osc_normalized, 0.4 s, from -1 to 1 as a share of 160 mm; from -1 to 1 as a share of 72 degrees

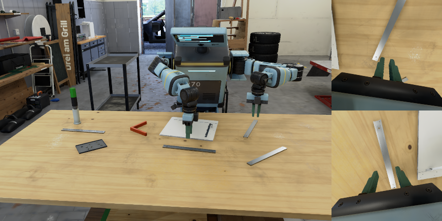R 642 -70 92, 0 0 -100, -99 16 0, 48. L 429 300 121, 0 0 -100, 19 98 0, 14. Base. Camera 1878 -57 681, -93 -10 -35, -10 100 -2

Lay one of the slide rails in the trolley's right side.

[-0.001, 0.001, -0.010, 0.000, 0.000, 0.000, 0.20, 0.000, 0.000, 0.000, 0.000, 0.000, 0.000, 0.74, 0.000, 0.000, 0.000]
